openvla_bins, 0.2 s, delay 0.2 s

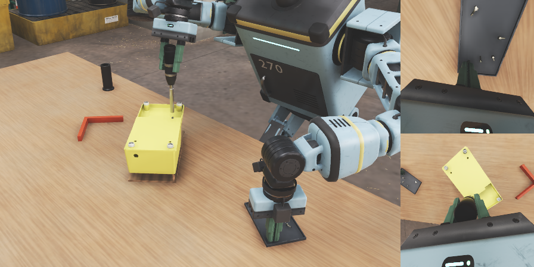R -84 -182 1065, -16 96 21, -89 -23 40, 32. L 163 227 880, 0 86 51, 99 -7 11, 3. Base. Camera 656, 0 -86 -51

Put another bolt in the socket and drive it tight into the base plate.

134 127 120 119 134 122 0 127 120 126 130 124 128 13 128 128 128
